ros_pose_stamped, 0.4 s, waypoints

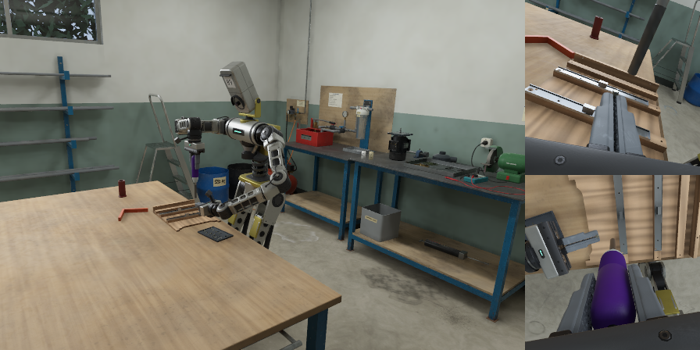R 411 77 286, 0 -1 -100, 12 -99 1, 34. L 415 117 95, 17 -98 -12, -98 -18 9, 2. Base. Camera 1187 1719 708, -57 -78 -25, -81 58 3
right_pose: {position: {x: 0.4105, y: 0.0774, z: 0.2860}, orientation: {x: 0.998, y: 0.062, z: 0.001, w: 0.003}}
right_gripper: {position: 0.0337}
left_pose: {position: {x: 0.4148, y: 0.1172, z: 0.0952}, orientation: {x: 0.591, y: -0.456, z: 0.488, w: 0.452}}
left_gripper: {position: 0.0016}
base: {forward: 0.0000, left: 0.0000, turn_left: 0.000}

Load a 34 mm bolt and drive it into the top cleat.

right_pose: {position: {x: 0.4123, y: 0.0941, z: 0.2889}, orientation: {x: 0.996, y: 0.088, z: 0.002, w: -0.002}}
right_gripper: {position: 0.0237}
left_pose: {position: {x: 0.4158, y: 0.1066, z: 0.0982}, orientation: {x: 0.550, y: -0.463, z: 0.529, w: 0.450}}
left_gripper: {position: 0.0000}
base: {forward: 0.0001, left: 0.0000, turn_left: 0.000}
